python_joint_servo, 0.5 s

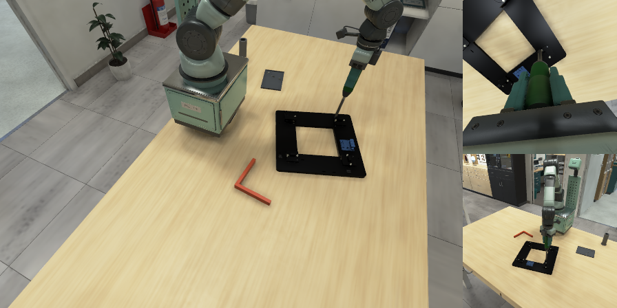R joints -15 37 12 99 -10 45 39, 460 169 221, -1 0 -100, 13 99 0, 33. Camera 394 -654 743, -26 55 -79, 91 42 -1
arm.servo_j([-0.262, 0.653, 0.204, 1.724, -0.173, 0.791, 0.681])
arm.gripper.move(0.033)

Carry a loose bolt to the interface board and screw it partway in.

arm.servo_j([-0.265, 0.692, 0.201, 1.693, -0.182, 0.779, 0.670])
arm.gripper.move(0.000)
